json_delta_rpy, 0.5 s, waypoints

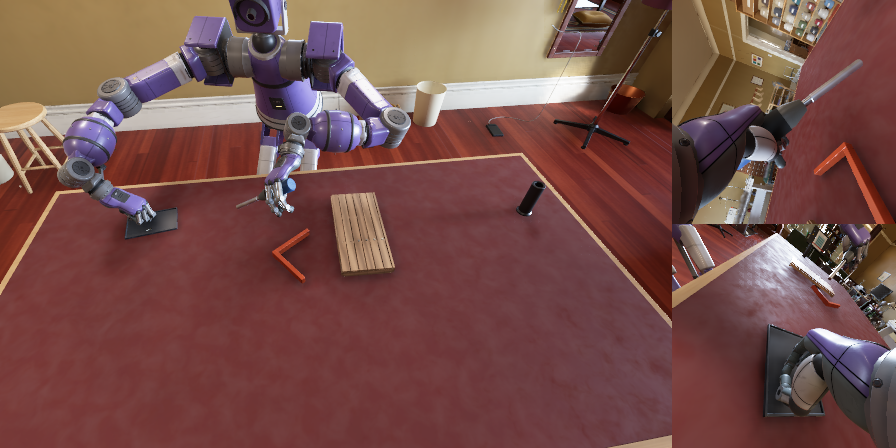R 539 -333 -2, 1 -1 -100, -1 100 -1, 0, tips 18 41 105, 19 54 107, 7 45 63, -10 43 56. L 579 148 153, 53 35 -78, -79 54 -30, 0, tips 19 -68 114, 22 -74 125, 5 -42 121, -13 -61 121. Base. Camera 1212 335 789, -68 -6 -73, -11 99 2

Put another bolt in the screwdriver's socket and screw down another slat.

{"right": {"position": {"x": 0.1, "y": -0.5, "z": -1.5}, "rotation": {"roll": -0.1, "pitch": 0.0, "yaw": -0.2}, "thumb": {"thumb_x": 0.0, "thumb_y": -3.8, "thumb_z": 0.0}, "index": {"index_x": 0.0, "index_y": 3.3, "index_z": -0.5}, "middle": {"middle_x": 0.0, "middle_y": 0.0, "middle_z": -0.1}, "ring": {"ring_x": 0.0, "ring_y": 0.0, "ring_z": -0.1}}, "left": {"position": {"x": -0.2, "y": -0.4, "z": 0.8}, "rotation": {"roll": -0.2, "pitch": 0.1, "yaw": 0.0}, "thumb": {"thumb_x": 2.8, "thumb_y": -20.2, "thumb_z": -15.3}, "index": {"index_x": -0.9, "index_y": 10.4, "index_z": -1.8}, "middle": {"middle_x": 0.0, "middle_y": 5.6, "middle_z": -2.9}}, "base": {"forward": 0.0, "left": 0.1, "turn_left": 0.0}}
